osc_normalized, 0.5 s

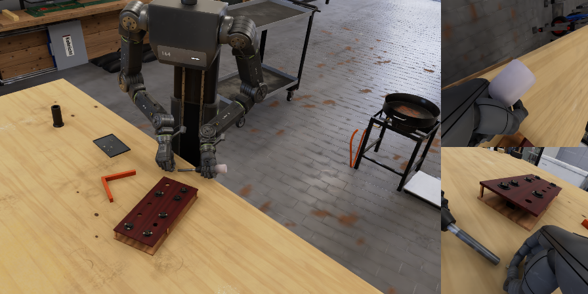R 310 32 762, 0 37 -93, 100 0 0, 0, tips 14 33 90, 16 44 92, 6 37 58, -8 34 51, -18 33 47. L 362 191 814, 99 3 11, -9 -42 90, 0, tips 29 -53 86, 17 -30 59, 5 -29 59, -7 -25 55, -18 -25 53. Base. Camera 1541 431 1787, -81 -14 -57, -22 97 8

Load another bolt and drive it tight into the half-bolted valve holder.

[-0.006, -0.002, -0.025, 0.000, 0.000, 0.000, 1.00, 0.000, 0.000, 0.000, 0.000, 0.000, 0.000, 0.000, 0.000, 0.000, 0.000, 0.000, 0.000, 0.000, 0.000, 0.000, -0.001, -0.002, -0.003, 0.000, 0.008, 0.000, 1.00, 0.000, 0.000, 0.000, 0.000, 0.000, 0.000, 0.000, 0.000, 0.000, 0.000, 0.000, 0.000, 0.000, 0.000, 0.000, 0.000, 0.000, 0.000]
